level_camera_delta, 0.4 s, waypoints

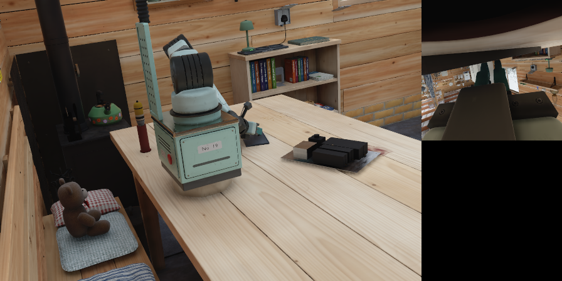R 128 595 1770, 53 45 72, -81 0 59, 12. Camera 622, -4 33 94, 99 11 0

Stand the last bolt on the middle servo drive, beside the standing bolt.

R499506502
